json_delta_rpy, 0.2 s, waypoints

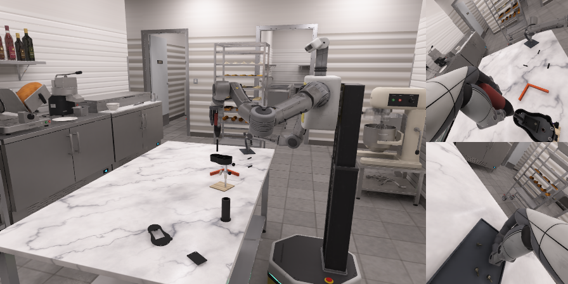R 536 -578 765, 0 -1 -100, 50 -87 0, 0, tips 19 44 121, 20 57 122, 7 48 70, -11 45 63. L 570 221 1123, 2 -4 -100, -50 86 -4, 29, tips 16 -32 133, 25 -76 135, 7 -77 135, -11 -72 131. Base. Camera 140 1751 1424, 28 -93 -24, -96 -29 0

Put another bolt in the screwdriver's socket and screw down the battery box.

{"right": {"position": {"x": -0.2, "y": -0.1, "z": -0.7}, "rotation": {"roll": 0.1, "pitch": 0.0, "yaw": 0.1}, "thumb": {"thumb_x": -0.1, "thumb_y": 2.5, "thumb_z": -0.7}, "index": {"index_x": 0.0, "index_y": -2.3, "index_z": -0.6}, "middle": {"middle_x": 0.0, "middle_y": 0.5, "middle_z": -1.0}, "ring": {"ring_x": 0.0, "ring_y": 0.6, "ring_z": -1.2}}, "left": {"position": {"x": 0.0, "y": -0.3, "z": 1.2}, "grip": 0.13, "thumb": {"thumb_x": 5.0, "thumb_y": -38.0, "thumb_z": -17.0}, "index": {"index_x": -3.2, "index_y": 27.0, "index_z": -9.5}, "middle": {"middle_x": 0.3, "middle_y": 13.1, "middle_z": -4.1}}}
